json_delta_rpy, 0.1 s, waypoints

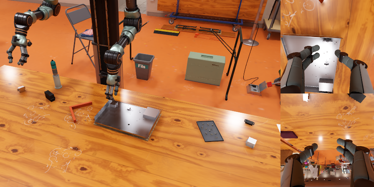R 422 -300 252, 57 0 -82, 0 100 0, 50, tips 0 -34 146, 12 33 146, -12 33 147. L 328 239 84, 4 -2 -100, -100 7 -4, 39, tips 0 29 145, 12 -28 146, -12 -28 146. Base. Camera 1278 705 827, -78 -25 -57, -32 95 2

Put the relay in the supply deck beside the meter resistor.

{"right": {"position": {"x": -0.3, "y": -1.8, "z": -0.4}, "rotation": {"roll": 0.3, "pitch": -0.2, "yaw": -0.5}, "thumb": {"thumb_x": 0.0, "thumb_y": -0.7, "thumb_z": 0.0}, "index": {"index_x": 0.0, "index_y": 0.1, "index_z": -0.1}, "middle": {"middle_x": 0.0, "middle_y": -0.2, "middle_z": 0.0}}, "left": {"position": {"x": -0.4, "y": -1.4, "z": 1.5}, "rotation": {"roll": -0.2, "pitch": 0.4, "yaw": 0.0}, "thumb": {"thumb_x": 0.0, "thumb_y": 0.4, "thumb_z": 0.0}, "index": {"index_x": 0.0, "index_y": 0.6, "index_z": -0.2}, "middle": {"middle_x": 0.0, "middle_y": -0.2, "middle_z": 0.0}}, "base": {"forward": 2.8, "left": 20.9, "turn_left": 0.0}}
